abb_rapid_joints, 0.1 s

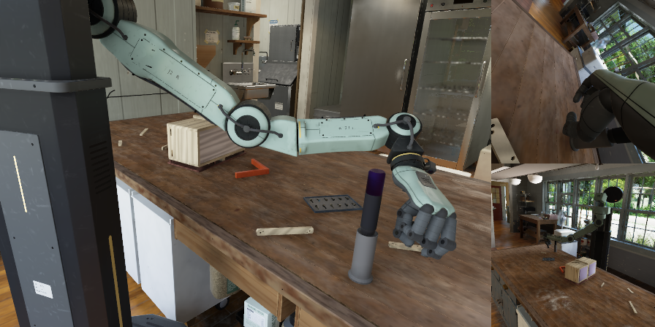R joints 78 49 47 -49 -93 62, 64 -700 61, -28 17 -94, -84 -52 16, 14, tips 22 33 129, 23 80 131, 8 52 89, -13 48 79. Torso joints 546. Base. Camera -569 -557 425, 90 30 -32, 32 -95 2
MoveAbsJ [77.9,49.3,46.9,-48.5,-93.0,61.7], vmax, fine, tool0;
g_MoveTo 14.1;
Set_thumb [22.2,32.9,128.6];
Set_index [23.4,79.7,130.8];
Set_middle [8.2,52.5,89.5];
Set_ring [-13.2,48.0,79.2];
Set_torso [545.9];
Set_base [0.0,0.0,0.0];

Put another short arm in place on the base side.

MoveAbsJ [78.4,50.2,42.0,-50.2,-89.5,61.0], vmax, fine, tool0;
g_MoveTo 14.3;
Set_thumb [22.3,32.7,128.6];
Set_middle [7.4,52.7,89.3];
Set_ring [-13.2,47.9,79.3];
Set_torso [544.0];
